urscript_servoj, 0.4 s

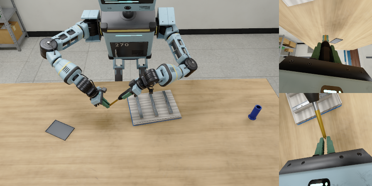R joints 123 44 -115 98 -63 45 -51, 522 -142 848, 0 53 -85, 100 -1 0, 10. L joints 92 24 -61 94 90 -68 134, 525 -30 938, -2 -72 -69, 97 -19 16, 29. Torso joints 393. Base. Camera 1385 19 1871, -68 3 -73, 4 100 0
servoj([2.1528, 0.7666, -2.0021, 1.7099, -1.0912, 0.7893, -0.8956]) # right
rq_move(232) # right
servoj([1.6084, 0.4157, -1.0654, 1.6328, 1.5760, -1.1864, 2.3465]) # left
rq_move(187) # left
set_torso([0.393])
set_base([0.000, 0.000, 0.0000])

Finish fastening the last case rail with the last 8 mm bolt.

servoj([2.3521, 0.8753, -2.1204, 1.8951, -1.2222, 0.9238, -0.7366]) # right
rq_move(235) # right
servoj([1.6497, 0.4912, -1.0576, 1.7107, 1.5961, -1.2796, 2.2718]) # left
rq_move(254) # left
set_torso([0.394])
